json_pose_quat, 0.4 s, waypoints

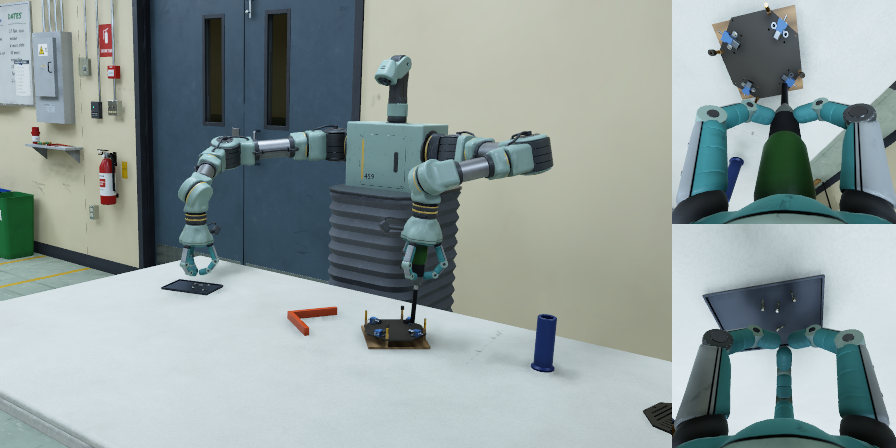R 571 -319 45, -1 0 -100, 37 93 0, 10, tips 0 -13 132, 11 7 133, -11 7 133. L 488 342 138, 2 -7 -100, -51 -86 5, 23, tips 0 20 131, 15 -11 131, -19 -8 132. Base. Camera 1810 1041 538, -80 -57 -18, -58 81 3
{"right": {"position": [0.571, -0.319, 0.045], "rotation": [0.004, -0.191, -0.982, 0.001], "gripper": 0.010, "thumb": [0.000, -0.013, 0.132], "index": [0.011, 0.007, 0.133], "middle": [-0.011, 0.007, 0.133]}, "left": {"position": [0.488, 0.342, 0.138], "rotation": [0.030, 0.965, -0.262, 0.018], "gripper": 0.023, "thumb": [0.000, 0.020, 0.131], "index": [0.015, -0.011, 0.131], "middle": [-0.019, -0.008, 0.132]}, "base": [0.000, 0.000, 0.000]}

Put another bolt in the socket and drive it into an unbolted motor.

{"right": {"position": [0.571, -0.318, 0.045], "index": [0.011, 0.007, 0.132]}, "left": {"position": [0.488, 0.342, 0.139], "rotation": [0.031, 0.964, -0.262, 0.018], "gripper": 0.009, "thumb": [0.000, 0.005, 0.121], "index": [-0.006, 0.002, 0.112], "middle": [0.006, 0.003, 0.113]}}
